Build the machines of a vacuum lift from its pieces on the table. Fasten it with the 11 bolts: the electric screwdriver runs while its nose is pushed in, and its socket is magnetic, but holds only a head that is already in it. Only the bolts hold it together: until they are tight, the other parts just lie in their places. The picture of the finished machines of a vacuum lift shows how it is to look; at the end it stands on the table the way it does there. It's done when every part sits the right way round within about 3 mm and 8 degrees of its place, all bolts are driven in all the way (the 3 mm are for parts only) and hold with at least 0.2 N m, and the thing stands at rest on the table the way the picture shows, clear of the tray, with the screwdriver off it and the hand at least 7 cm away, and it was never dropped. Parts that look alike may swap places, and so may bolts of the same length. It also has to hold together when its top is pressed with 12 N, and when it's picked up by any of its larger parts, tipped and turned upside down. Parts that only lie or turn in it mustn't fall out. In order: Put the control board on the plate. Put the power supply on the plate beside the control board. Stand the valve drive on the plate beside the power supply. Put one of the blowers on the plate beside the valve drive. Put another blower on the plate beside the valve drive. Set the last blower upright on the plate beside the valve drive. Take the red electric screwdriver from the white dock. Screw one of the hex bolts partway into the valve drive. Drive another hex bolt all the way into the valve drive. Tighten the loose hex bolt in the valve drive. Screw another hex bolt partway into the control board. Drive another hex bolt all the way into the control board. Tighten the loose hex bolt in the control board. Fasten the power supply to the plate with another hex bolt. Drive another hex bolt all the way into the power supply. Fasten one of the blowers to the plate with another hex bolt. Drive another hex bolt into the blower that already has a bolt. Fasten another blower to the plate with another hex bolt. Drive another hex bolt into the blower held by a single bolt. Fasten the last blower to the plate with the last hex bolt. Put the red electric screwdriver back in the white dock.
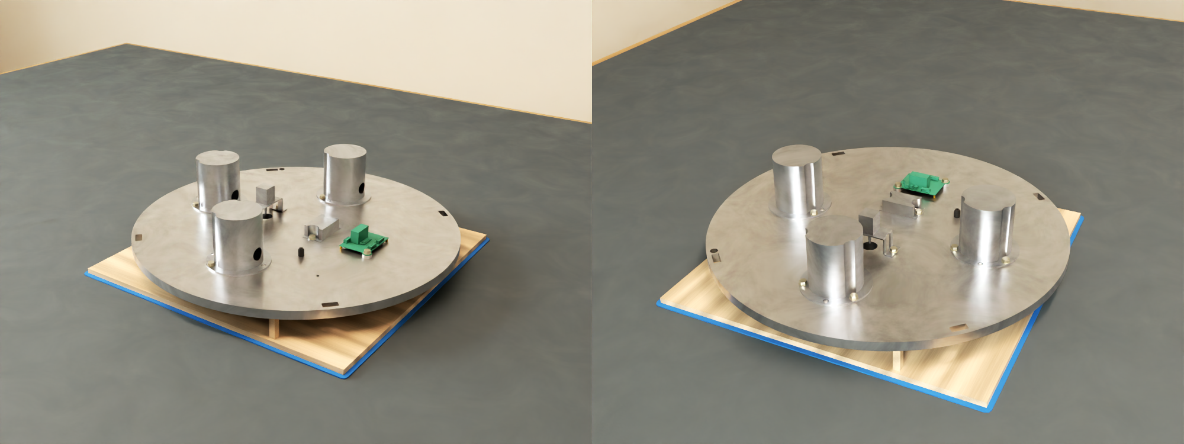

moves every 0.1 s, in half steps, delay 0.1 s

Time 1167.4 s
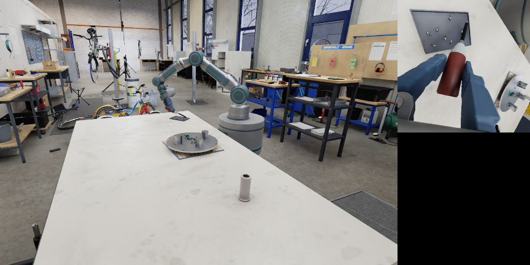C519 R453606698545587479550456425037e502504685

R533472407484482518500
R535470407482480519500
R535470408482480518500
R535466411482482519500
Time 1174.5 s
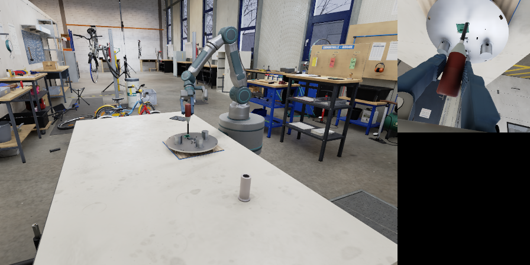C519 R492584588508577437599500513037e551467649

R498488502
R500484502
R506482501
R512484500498500502500
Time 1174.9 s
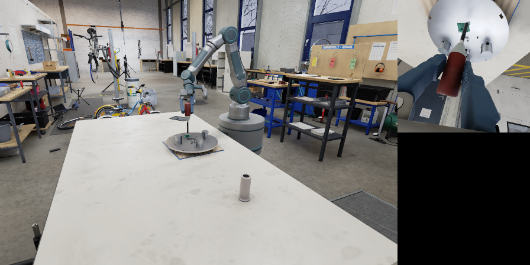C519 R491582588508577437599500513037e551467649

R512488498
hold
hold
hold
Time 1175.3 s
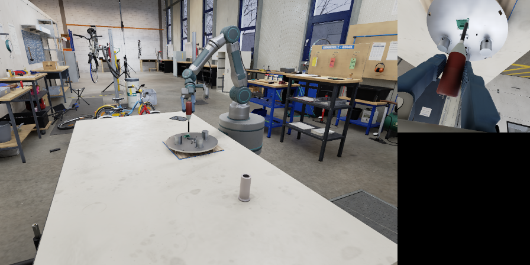C519 R493581587508577437599500513037e554467650

hold
hold
hold
hold
hold
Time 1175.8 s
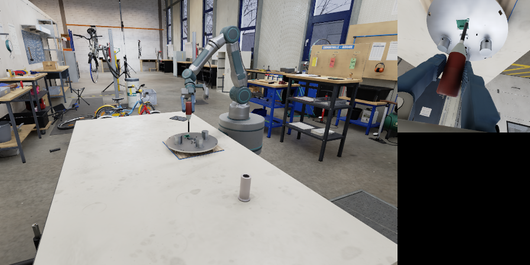C519 R493581587508577437599500513037e554467650

hold
hold
hold
hold
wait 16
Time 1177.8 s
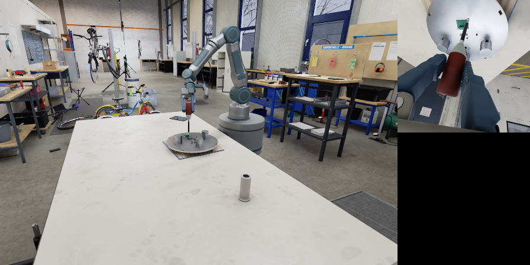C519 R493581587508577437599500513037e554467650

hold
hold
hold
hold
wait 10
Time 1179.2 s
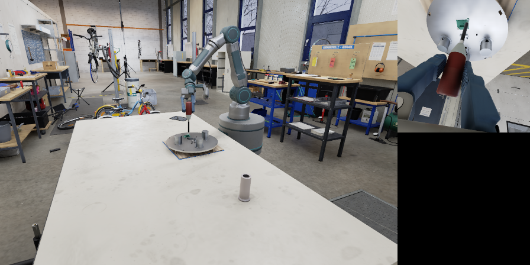C519 R493581587508577437599500513037e554467650

hold
hold
hold
hold
hold
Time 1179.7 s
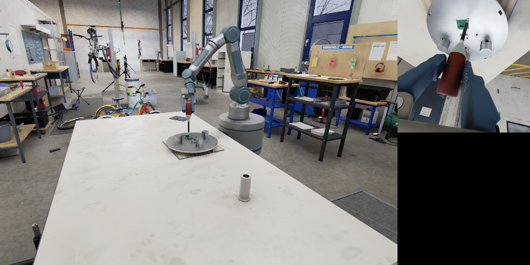C519 R493581587508577437599500513037e554467650

hold
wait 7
R502498500
R502502502
R502508502
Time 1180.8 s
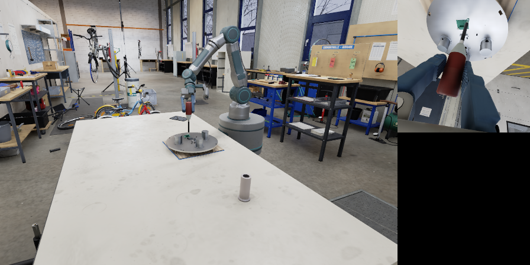C519 R493581587508577437599500513037e554467650

R500510500
R502508500
hold
R504500503
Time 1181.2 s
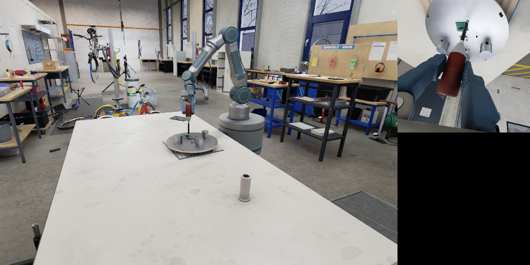C519 R493584587508577437599500513037e552467649

hold
hold
hold
R502496502
hold
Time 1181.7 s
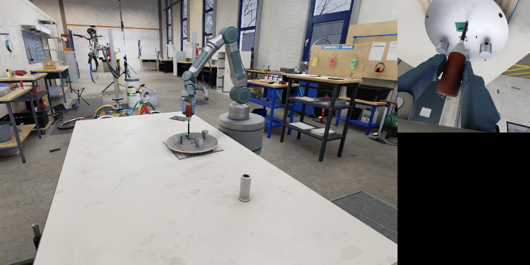C519 R493584587508577437599500513037e551467649

hold
hold
hold
hold
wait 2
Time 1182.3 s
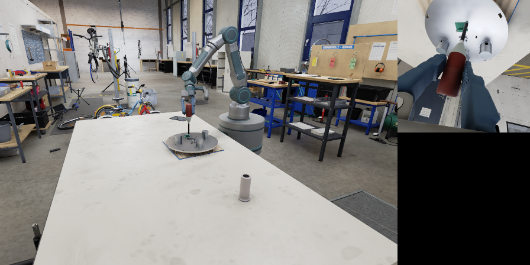C519 R493584588508577437599500513037e551467649

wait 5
R502498500
hold
R502498498
R502498498
R502500500
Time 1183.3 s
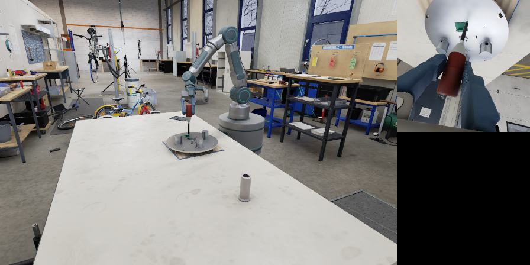C519 R493585587508577437599500513037e551467649

hold
R502498502
R502498502
hold
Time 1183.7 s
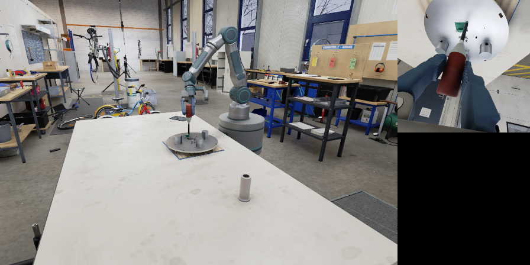C519 R493585587508577437599500513037e551467649

R502498502
hold
hold
hold
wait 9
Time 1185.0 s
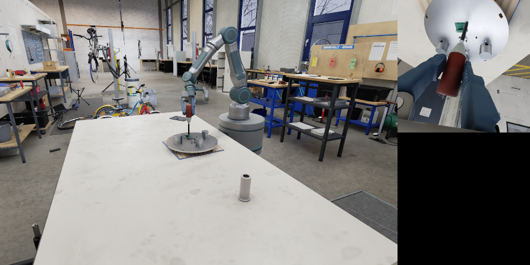C519 R493585587508577436599501513037e551467649

R502500500
R502502500
hold
R502504500
R504504501
R504506501
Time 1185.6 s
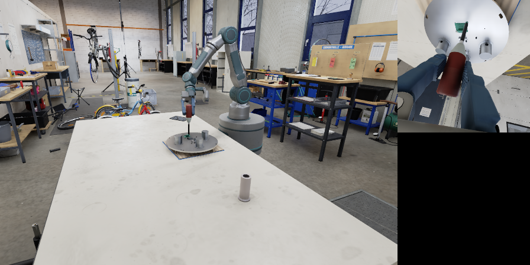C519 R493586587508577436599501513037e550468649

hold
R502504500
hold
R502504500
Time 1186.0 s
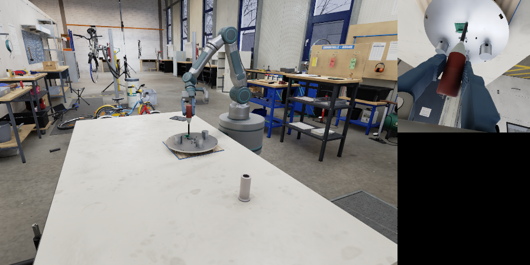C519 R493586587508577436599501513037e550468649

hold
R500504498
hold
hold
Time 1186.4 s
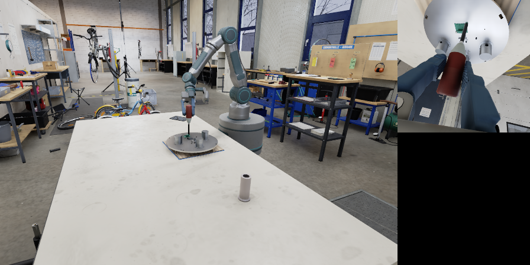C519 R493586587508577436599500513037e550468649

R502504500
hold
hold
hold
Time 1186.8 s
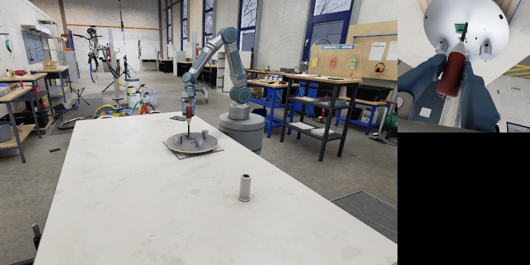C519 R493586587508577436599500513037e549468649

R502504500
hold
R504504501
hold
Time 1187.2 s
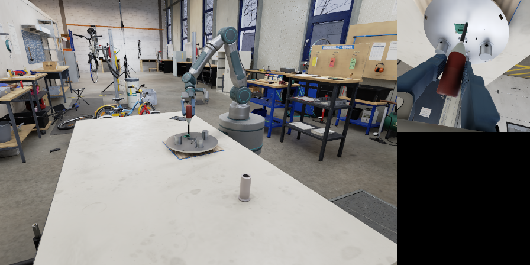C519 R493587587508577436599501513037e549468649

R502504500
R502504500
hold
R502504500
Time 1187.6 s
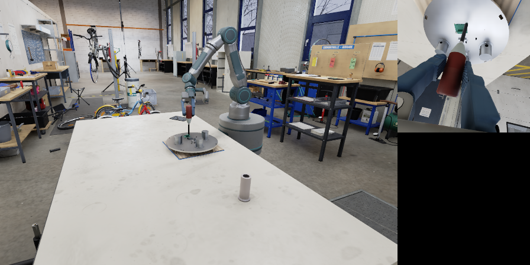C519 R493587587508577436599501513037e549468649

R502506500
hold
hold
hold
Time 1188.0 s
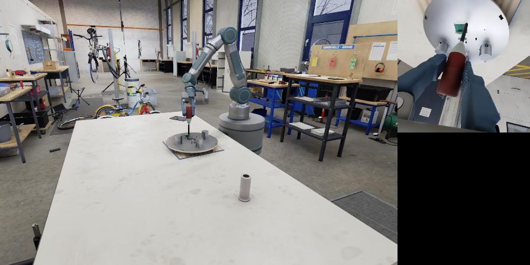C519 R493587587508577436599501513037e549468649

hold
hold
hold
hold
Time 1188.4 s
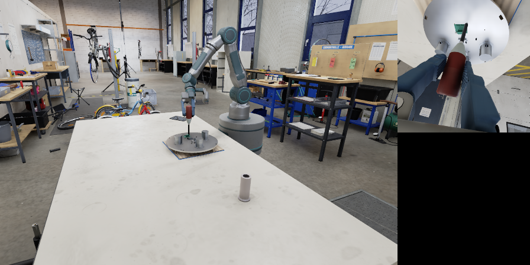C519 R493587587508577436599501514037e549468649

hold
hold
hold
hold
